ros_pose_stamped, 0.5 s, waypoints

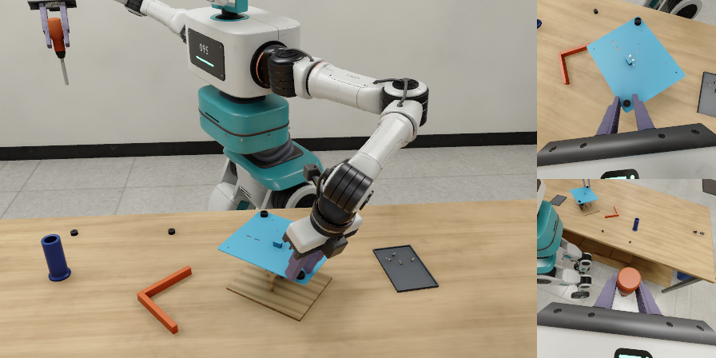R 433 -377 1134, 17 62 -77, 97 -26 0, 37. L 254 580 887, 1 -42 -91, -100 -2 0, 28. Base. Camera 700 1163 1503, -47 -73 -50, -84 54 0
right_pose: {position: {x: 0.4327, y: -0.3773, z: 1.1344}, orientation: {x: -0.746, y: -0.572, z: -0.272, w: 0.207}}
right_gripper: {position: 0.0371}
left_pose: {position: {x: 0.2543, y: 0.5805, z: 0.8874}, orientation: {x: 0.698, y: -0.683, z: 0.154, w: 0.151}}
left_gripper: {position: 0.0278}
base: {forward: 0.0000, left: 0.0000, turn_left: 0.000}

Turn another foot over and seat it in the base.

right_pose: {position: {x: 0.4325, y: -0.3772, z: 1.1353}, orientation: {x: -0.746, y: -0.572, z: -0.272, w: 0.207}}
right_gripper: {position: 0.0278}
left_pose: {position: {x: 0.2634, y: 0.5450, z: 0.9270}, orientation: {x: 0.698, y: -0.683, z: 0.154, w: 0.151}}
left_gripper: {position: 0.0312}
base: {forward: 0.0000, left: 0.0000, turn_left: -0.001}
